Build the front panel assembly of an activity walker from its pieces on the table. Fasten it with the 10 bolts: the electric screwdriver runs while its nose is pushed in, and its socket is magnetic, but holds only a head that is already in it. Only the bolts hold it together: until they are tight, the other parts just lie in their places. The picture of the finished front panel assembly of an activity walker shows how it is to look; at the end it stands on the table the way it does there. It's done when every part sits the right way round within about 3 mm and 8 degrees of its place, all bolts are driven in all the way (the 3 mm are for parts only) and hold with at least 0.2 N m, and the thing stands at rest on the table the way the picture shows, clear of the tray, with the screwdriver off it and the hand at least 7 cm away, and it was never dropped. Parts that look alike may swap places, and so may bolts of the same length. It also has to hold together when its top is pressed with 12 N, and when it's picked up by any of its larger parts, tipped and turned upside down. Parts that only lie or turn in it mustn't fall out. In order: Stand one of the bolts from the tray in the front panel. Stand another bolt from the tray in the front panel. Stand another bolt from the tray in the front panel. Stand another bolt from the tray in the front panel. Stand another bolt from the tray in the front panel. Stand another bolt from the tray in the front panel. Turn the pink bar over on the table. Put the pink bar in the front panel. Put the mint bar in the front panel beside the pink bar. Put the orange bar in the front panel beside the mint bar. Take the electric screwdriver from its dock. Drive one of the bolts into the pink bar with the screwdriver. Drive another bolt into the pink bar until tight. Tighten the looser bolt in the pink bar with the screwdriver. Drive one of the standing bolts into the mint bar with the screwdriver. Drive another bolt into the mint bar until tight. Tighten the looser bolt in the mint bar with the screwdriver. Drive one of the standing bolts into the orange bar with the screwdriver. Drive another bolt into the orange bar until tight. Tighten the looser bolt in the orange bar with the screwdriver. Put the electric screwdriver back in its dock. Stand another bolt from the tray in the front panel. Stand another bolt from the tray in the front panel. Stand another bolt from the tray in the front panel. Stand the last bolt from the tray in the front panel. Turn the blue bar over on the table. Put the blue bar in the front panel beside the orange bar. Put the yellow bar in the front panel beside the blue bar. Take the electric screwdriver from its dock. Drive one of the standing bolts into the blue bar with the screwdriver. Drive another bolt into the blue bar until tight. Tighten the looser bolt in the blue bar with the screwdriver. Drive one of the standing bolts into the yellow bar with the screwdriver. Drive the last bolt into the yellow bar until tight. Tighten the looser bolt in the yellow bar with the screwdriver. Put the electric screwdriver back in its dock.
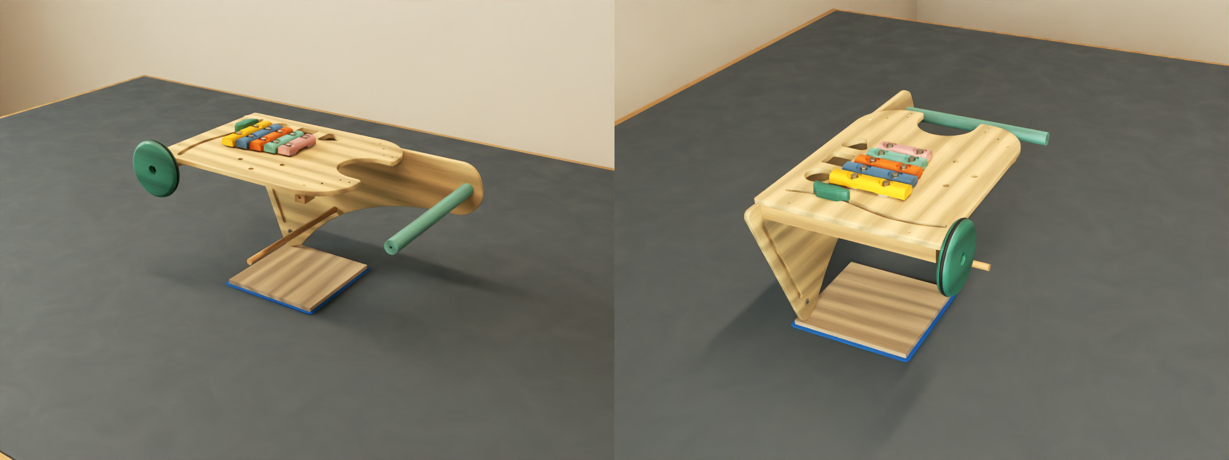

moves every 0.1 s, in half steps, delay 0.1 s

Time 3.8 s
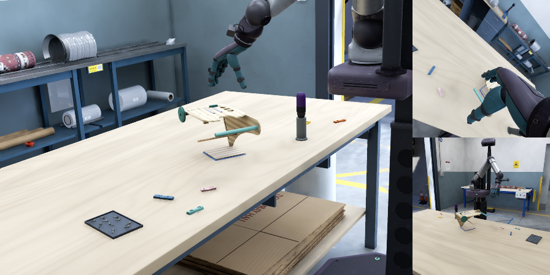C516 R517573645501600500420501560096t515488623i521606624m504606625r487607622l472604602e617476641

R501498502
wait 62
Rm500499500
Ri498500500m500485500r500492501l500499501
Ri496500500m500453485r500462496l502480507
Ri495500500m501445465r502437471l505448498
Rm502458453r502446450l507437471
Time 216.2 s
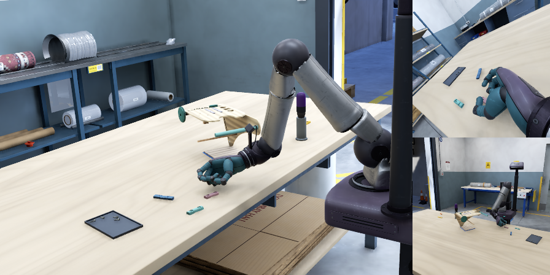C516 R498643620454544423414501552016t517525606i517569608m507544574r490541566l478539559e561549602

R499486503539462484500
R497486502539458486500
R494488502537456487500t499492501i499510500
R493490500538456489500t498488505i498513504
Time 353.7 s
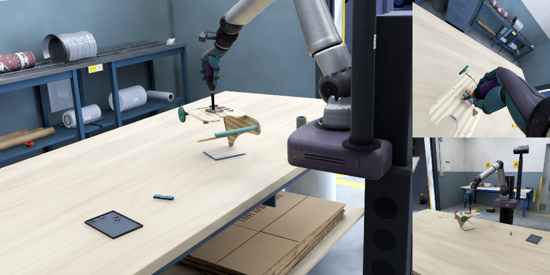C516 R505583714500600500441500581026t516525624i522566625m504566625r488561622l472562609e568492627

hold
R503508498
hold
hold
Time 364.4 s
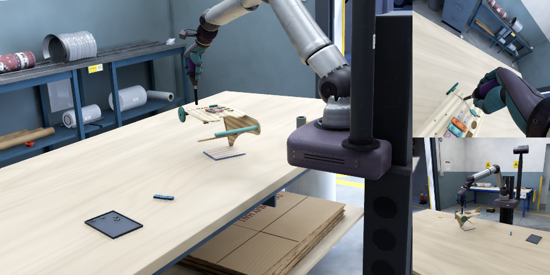C516 R489582733501600501442500582026t515525624i521566625m503566625r488561622l472562609e554504640

R503510498
R504510499
R503510501
R503508501
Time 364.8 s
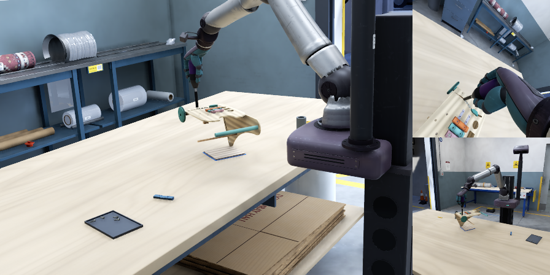C516 R489584733501600501442500581026t515525624i521566625m503566625r488561622l472562609e554504641

R502508499
R502508499
R502508499
R502510499
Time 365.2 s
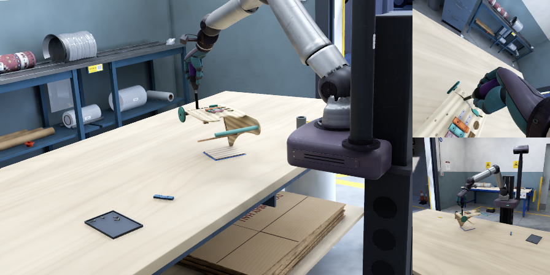C516 R489585733501600501442499582026t515525624i521566625m503566625r488561622l472562609e553505641

hold
hold
R502508499
hold
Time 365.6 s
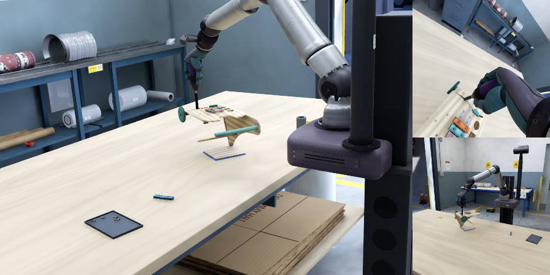C516 R489586733501600502442499581026t515525624i521566625m503566625r488561622l472562609e553505641

R503504501
R503498501
hold
R504498499502500499500
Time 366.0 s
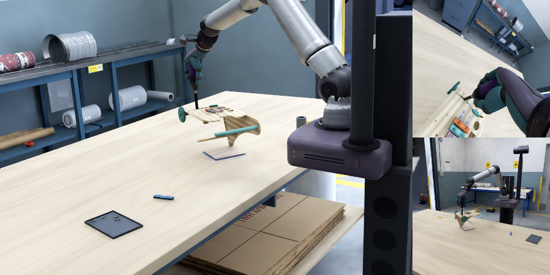C516 R489586733501600501442500581026t515525624i521566625m503566625r488561622l472562609e553505642

R504498499
hold
hold
hold
hold
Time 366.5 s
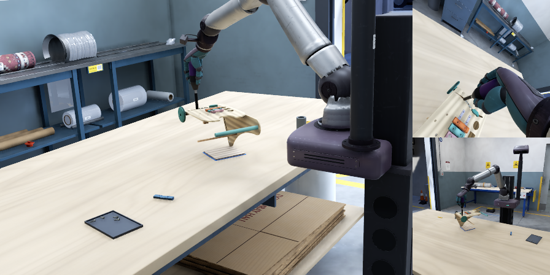C516 R489585733501600502442499581026t515525624i521566625m503566625r488561622l472562609e553505641

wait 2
R503496501
R502478499
R504460495500498500500
R523450480
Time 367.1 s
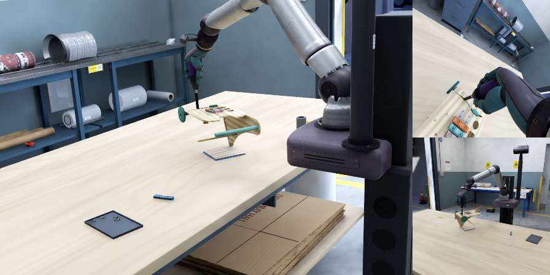C516 R490584734502600502442500581026t515525624i521566625m503566625r488561622l472562609e553505641

R548454464
R572468450
R581478442
R580490443
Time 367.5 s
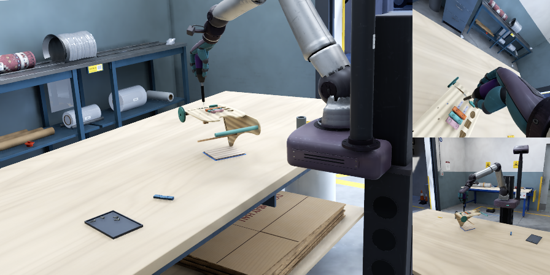C516 R498577728501600502441499581026t515525624i521566625m503566625r488561622l472562609e559499636

R570496447498500501500
R556498458
R544496469
R529496479
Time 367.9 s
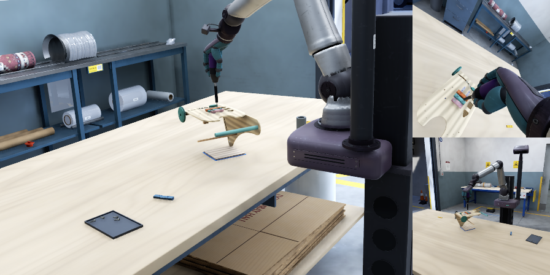C516 R509577719501600502441499581026t515525624i521566625m503566625r488561622l472562609e569492628

R517496486t503534487
hold
hold
hold
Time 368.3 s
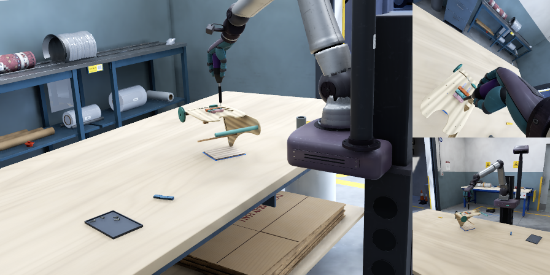C516 R512577717501600501441500581026t515525624i521566625m503566625r488561622l472562609e571490625

hold
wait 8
R502498499
R499504496
R498510494
